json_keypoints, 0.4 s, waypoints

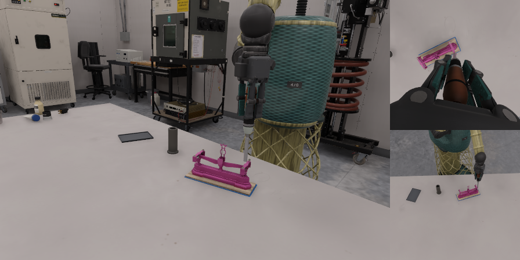R 662 -170 258, 2 2 -100, 83 56 3, 28. Camera 1378 -160 429, -92 -22 -32, -24 97 3
{"arm": {"points": [659.3, -172.6, 377.6, 641.9, -183.8, 257.1, 681.5, -157.1, 258.3]}}

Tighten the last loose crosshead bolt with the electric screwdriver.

{"arm": {"points": [614.1, -157.1, 381.1, 607.3, -161.4, 261.0, 623.9, -150.2, 261.3]}}
